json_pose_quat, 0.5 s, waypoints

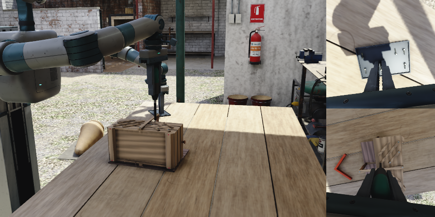R 626 -43 1047, 0 0 -100, -34 -94 0, 32. L 491 607 776, 0 1 -100, -57 82 1, 7. Base. Camera 962 -1292 1329, -23 94 -26, 97 23 -2
{"right": {"position": [0.626, -0.043, 1.047], "rotation": [0.001, -0.985, 0.175, 0.001], "gripper": 0.032}, "left": {"position": [0.491, 0.607, 0.776], "rotation": [0.001, 0.299, -0.954, -0.004], "gripper": 0.007}, "base": [0.000, 0.000, 0.000]}

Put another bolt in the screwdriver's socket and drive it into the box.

{"right": {"position": [0.626, -0.043, 1.043], "rotation": [0.000, -0.985, 0.175, 0.002], "gripper": 0.023}, "left": {"gripper": 0.009}}
